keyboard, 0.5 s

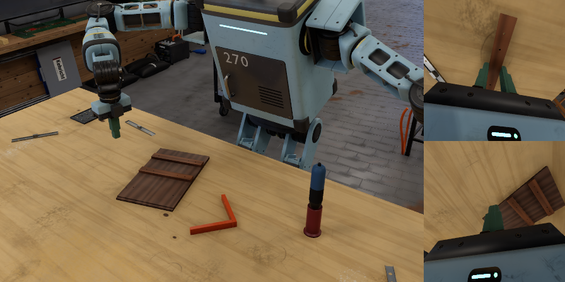R -325 682 1251, 0 100 0, 77 0 64, 0. L 551 798 683, 0 100 0, 78 0 -62, 25. Base. Camera 836, -2 50 87, 100 3 0

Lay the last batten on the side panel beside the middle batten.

L> a2 r5 e1 x25
